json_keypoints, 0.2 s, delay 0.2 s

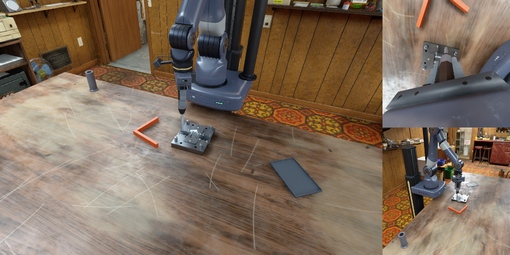R 353 -2 914, -1 -1 -100, -84 -54 1, 29. Base. Camera 984 309 1318, -73 -32 -60, -41 91 2
{"arm": {"points": [354.2, -1.2, 1033.9, 374.1, 10.7, 913.6, 332.8, -15.7, 914.2]}, "base": [0.0, 0.0, 0.000]}

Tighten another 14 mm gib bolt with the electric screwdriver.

{"arm": {"points": [354.1, 3.4, 1049.8, 362.4, 8.6, 929.8, 345.5, -2.2, 929.8]}}
